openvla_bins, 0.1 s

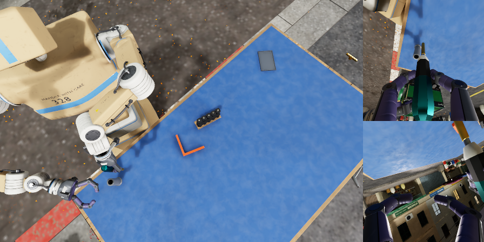R -352 317 799, 93 32 18, 35 -92 -19, 40, tips 0 -29 130, 0 28 131. L -306 204 826, -11 57 81, 92 38 -14, 23, tips 0 19 145, 0 -20 146. Base. Camera 1136, -5 -28 -96

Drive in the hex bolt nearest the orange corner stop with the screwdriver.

128 128 128 128 128 128 80 128 128 128 128 128 128 128 128 128 128 128 128 17 128 128 128 128 128 128 122 150 128
